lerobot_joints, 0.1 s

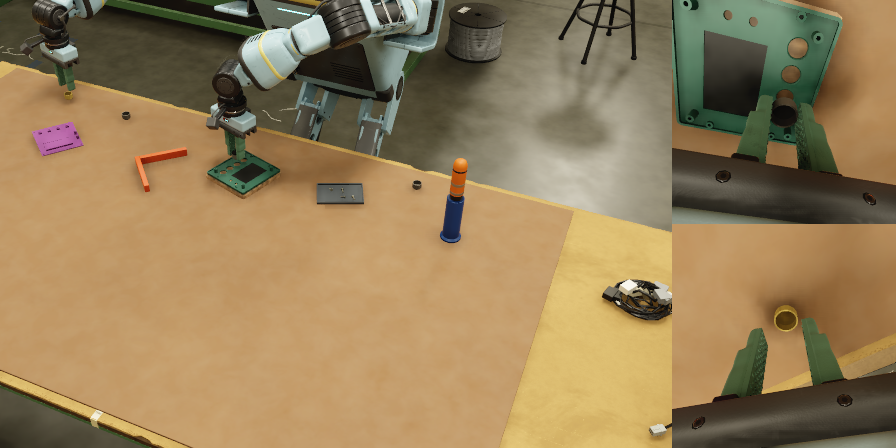R joints 136 97 -115 86 -91 81 7, 356 -671 49, 0 0 -100, -30 -95 0, 32. L joints 141 -7 -125 87 -63 56 62, 460 -68 51, -1 -1 -100, -29 -96 1, 22. Torso joints 353. Base. Camera 1850 788 1161, -71 -30 -64, -40 92 2
{"right_j1.pos": 136.1, "right_j2.pos": 96.9, "right_j3.pos": -114.6, "right_j4.pos": 85.8, "right_j5.pos": -91.2, "right_j6.pos": 80.6, "right_j7.pos": 6.8, "right_grip.pos": 29, "left_j1.pos": 140.9, "left_j2.pos": -7.2, "left_j3.pos": -125.3, "left_j4.pos": 87.1, "left_j5.pos": -63.4, "left_j6.pos": 55.9, "left_j7.pos": 62.3, "left_grip.pos": 20, "t1.pos": 352.9, "forward.pos": 0.0, "left.pos": 0.0, "turn_left.pos": 0.0}

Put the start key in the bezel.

{"right_j1.pos": 136.1, "right_j2.pos": 96.9, "right_j3.pos": -114.5, "right_j4.pos": 85.9, "right_j5.pos": -91.3, "right_j6.pos": 80.5, "right_j7.pos": 6.9, "right_grip.pos": 29, "left_j1.pos": 140.8, "left_j2.pos": -7.2, "left_j3.pos": -125.3, "left_j4.pos": 87.1, "left_j5.pos": -63.5, "left_j6.pos": 55.8, "left_j7.pos": 62.3, "left_grip.pos": 11, "t1.pos": 353.0, "forward.pos": 0.0, "left.pos": 0.0, "turn_left.pos": 0.0}
